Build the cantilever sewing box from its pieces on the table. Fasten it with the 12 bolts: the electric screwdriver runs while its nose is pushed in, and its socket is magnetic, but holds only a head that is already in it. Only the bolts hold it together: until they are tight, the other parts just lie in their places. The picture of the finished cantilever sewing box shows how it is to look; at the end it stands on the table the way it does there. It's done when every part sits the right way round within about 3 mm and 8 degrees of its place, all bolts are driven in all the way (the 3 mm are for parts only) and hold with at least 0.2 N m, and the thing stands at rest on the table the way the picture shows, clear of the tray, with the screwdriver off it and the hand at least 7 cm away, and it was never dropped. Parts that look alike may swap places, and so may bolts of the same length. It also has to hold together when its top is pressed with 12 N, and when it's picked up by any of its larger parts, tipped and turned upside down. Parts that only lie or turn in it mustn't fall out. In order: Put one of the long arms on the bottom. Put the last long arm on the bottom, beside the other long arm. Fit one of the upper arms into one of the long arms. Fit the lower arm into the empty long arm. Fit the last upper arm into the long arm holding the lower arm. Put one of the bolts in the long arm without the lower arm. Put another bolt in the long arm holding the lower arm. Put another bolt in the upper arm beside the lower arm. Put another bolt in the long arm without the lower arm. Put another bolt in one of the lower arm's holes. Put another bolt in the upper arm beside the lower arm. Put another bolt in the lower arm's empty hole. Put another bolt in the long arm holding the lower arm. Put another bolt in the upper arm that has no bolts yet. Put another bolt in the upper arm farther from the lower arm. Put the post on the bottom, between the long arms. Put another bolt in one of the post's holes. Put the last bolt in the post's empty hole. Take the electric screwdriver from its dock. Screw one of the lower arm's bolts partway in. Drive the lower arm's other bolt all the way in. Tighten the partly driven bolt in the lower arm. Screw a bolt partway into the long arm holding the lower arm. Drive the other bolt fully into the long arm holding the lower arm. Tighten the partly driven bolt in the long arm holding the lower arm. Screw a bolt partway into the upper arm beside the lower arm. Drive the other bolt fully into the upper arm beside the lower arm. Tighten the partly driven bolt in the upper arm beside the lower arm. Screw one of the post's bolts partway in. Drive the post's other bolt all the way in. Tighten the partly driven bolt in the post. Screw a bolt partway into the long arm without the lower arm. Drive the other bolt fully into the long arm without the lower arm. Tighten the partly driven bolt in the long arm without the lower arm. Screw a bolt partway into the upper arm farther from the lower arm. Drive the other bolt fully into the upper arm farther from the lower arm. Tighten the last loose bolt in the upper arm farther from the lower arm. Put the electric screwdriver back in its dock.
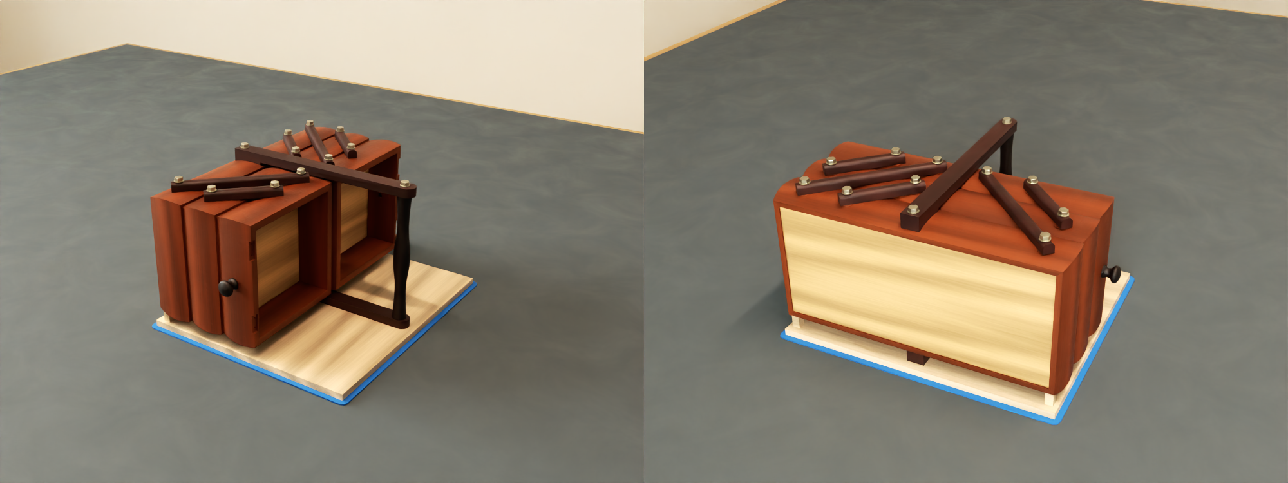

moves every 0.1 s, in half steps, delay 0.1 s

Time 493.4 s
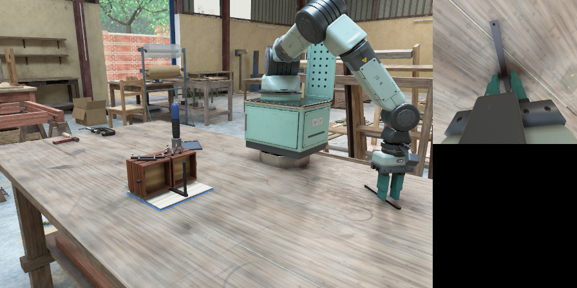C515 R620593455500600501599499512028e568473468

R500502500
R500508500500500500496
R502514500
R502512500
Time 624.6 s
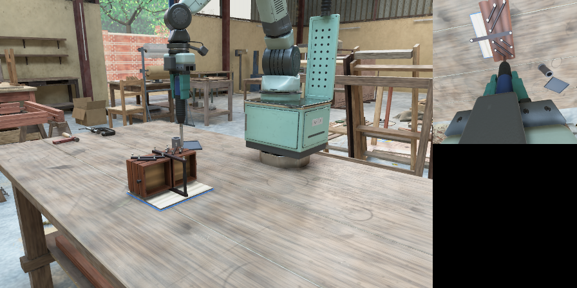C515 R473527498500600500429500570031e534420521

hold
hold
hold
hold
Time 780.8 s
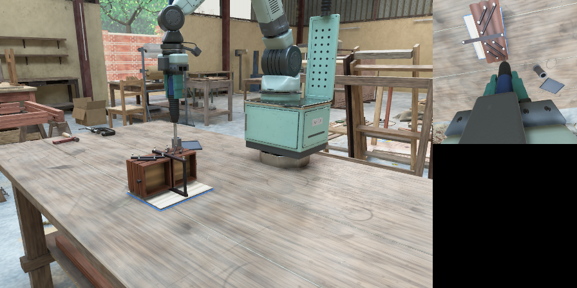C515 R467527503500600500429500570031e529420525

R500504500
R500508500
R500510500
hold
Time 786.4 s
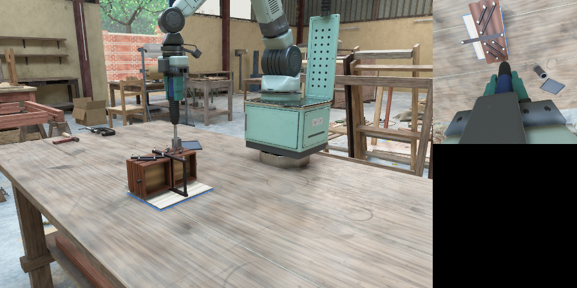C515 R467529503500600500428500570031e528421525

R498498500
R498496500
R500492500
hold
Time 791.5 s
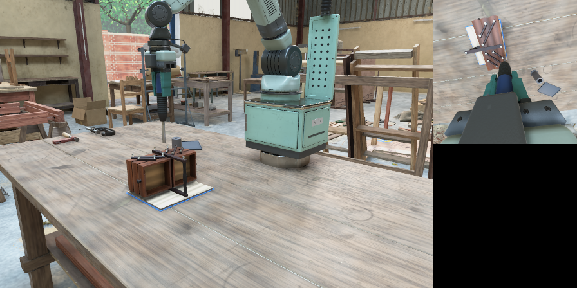C515 R459525498500600500428500570031e524424522

R503502503
R502506501
R500508500
R500510500
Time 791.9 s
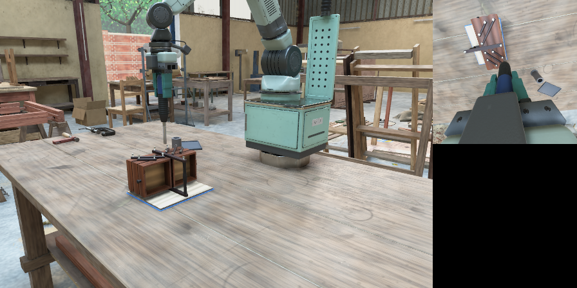C515 R459526499500600500428500570031e524424522

R502506500
R503500497
R505498497
R505498497
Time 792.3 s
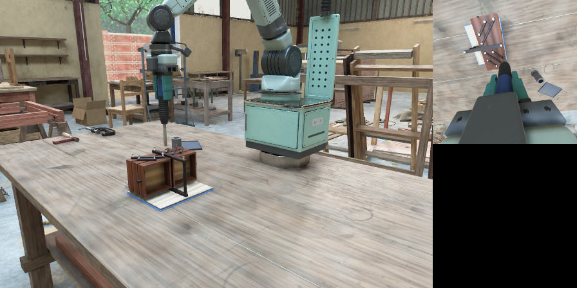C515 R460528498500600500429500570031e524424522

hold
hold
R500494500
R498490500
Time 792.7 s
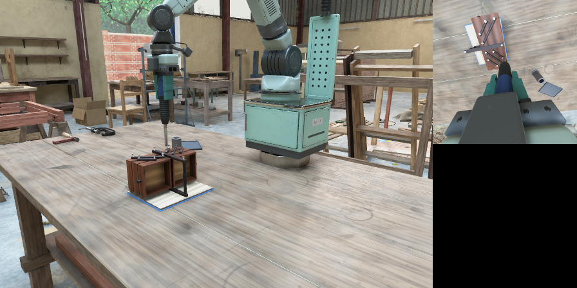C515 R460528498500600500429500570031e524424522

R498488500
R498488500
R496490499
R491494498
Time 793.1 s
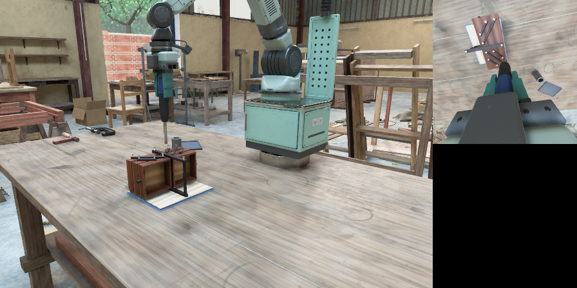C515 R460525498500600500429500570031e525423522

R491496496
R495498495
R497498497
hold
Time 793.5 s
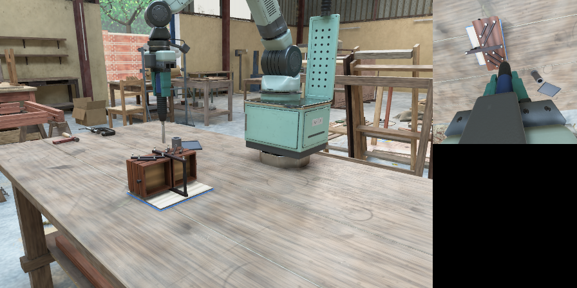C515 R458525498500600500429500570031e524424522

hold
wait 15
R504498499
R506500501
R508500500
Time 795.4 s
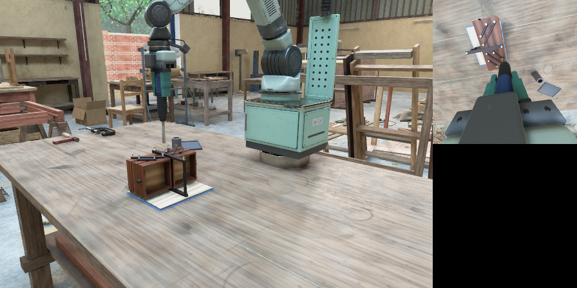C515 R459525497500600500429500570031e524424522

R508500500
R510500500
R510500500
R508500500
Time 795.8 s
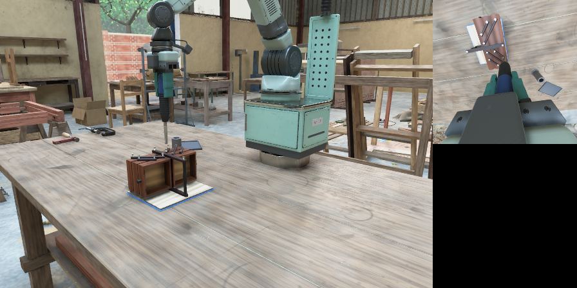C515 R461526497500600500429500570031e525423522

R506500501
R504500501
hold
R502500500
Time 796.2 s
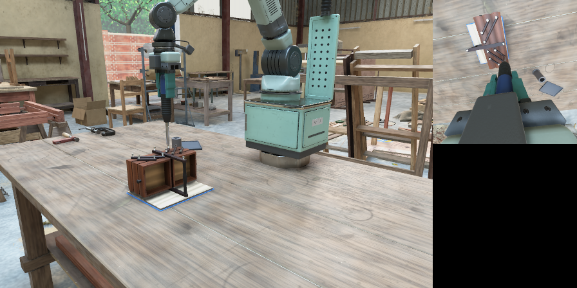C515 R462526498500600500428500570031e526423522

R500500500
R500502500
hold
R500500500
R500500500
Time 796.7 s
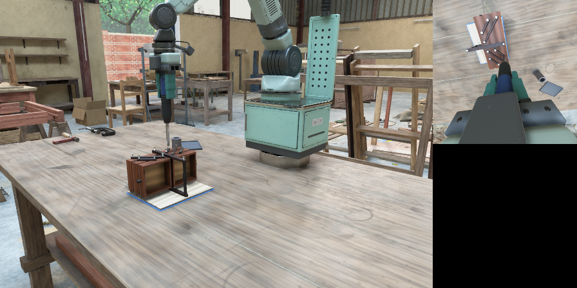C515 R462527497500600500429500570031e525423522

R500502500
hold
R500498500
hold
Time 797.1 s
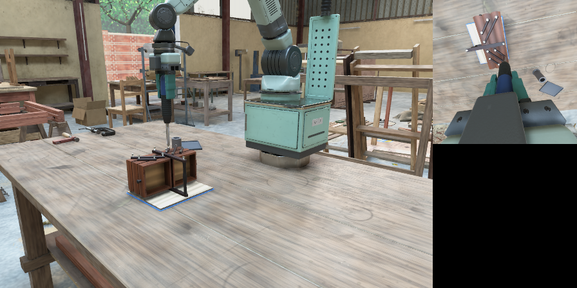C515 R462527498500600500429500570031e525423522

hold
hold
hold
hold
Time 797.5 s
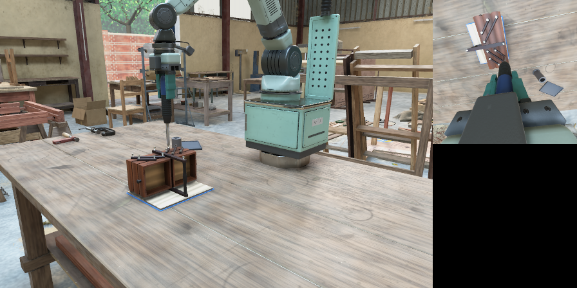C515 R462527498500600500429500570031e525423522

hold
hold
hold
hold
hold
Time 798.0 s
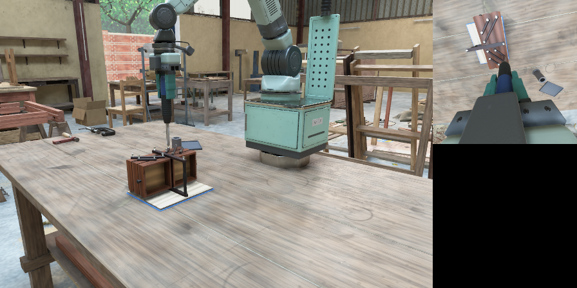C515 R462527498500600500429500570031e525423522

R500500500
hold
hold
hold
hold
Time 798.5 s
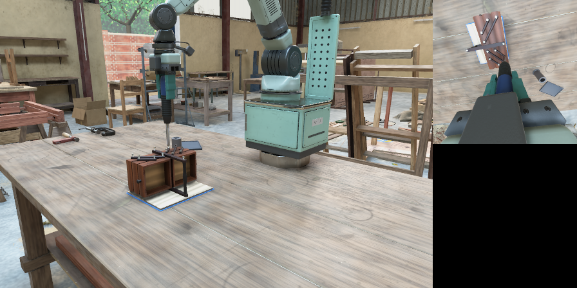C515 R462527497500600500429500570031e525423522

hold
hold
hold
hold
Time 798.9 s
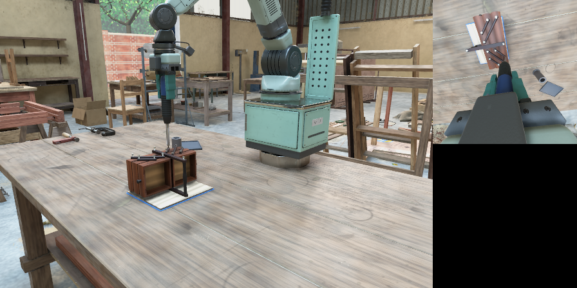C515 R462527498500600500429500570031e525423522

hold
hold
R500498498
hold
R500498498
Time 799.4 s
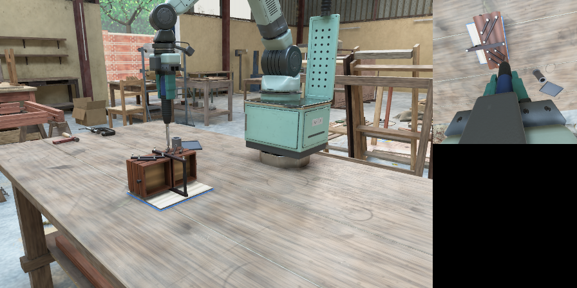C515 R462527497500600500429500570031e525423522

R500500500
R500502500
hold
hold
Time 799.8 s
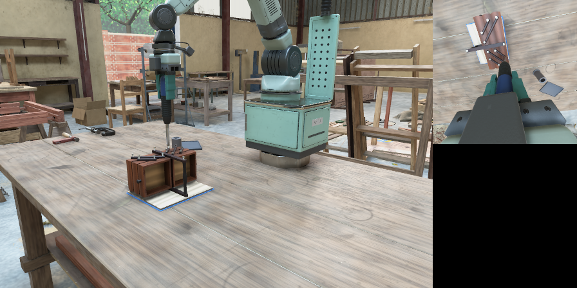C515 R462527497500600500429500570031e525423522

hold
hold
hold
hold
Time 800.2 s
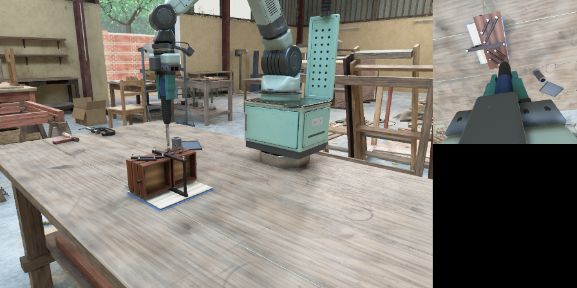C515 R462527497500600500429500570031e525423522

hold
R500502500
R500506500
R500508500
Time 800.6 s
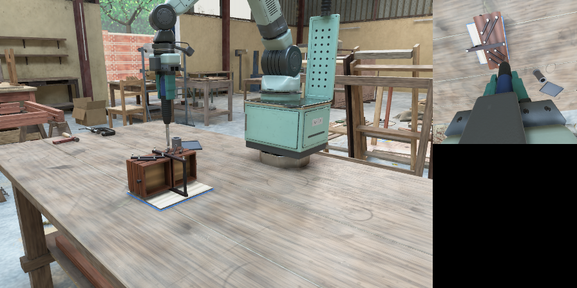C515 R462527497500600500429500570031e525423522

R500510500
hold
R500508500
hold
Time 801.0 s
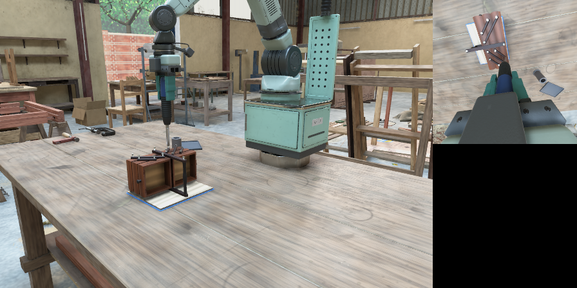C515 R462528497500600500429500570031e525424522

hold
hold
hold
hold
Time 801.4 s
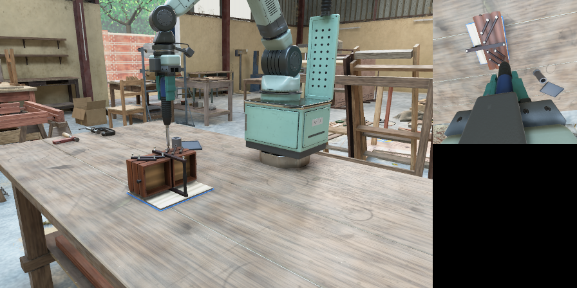C515 R462528497500600500429500570031e525424522

hold
hold
hold
hold
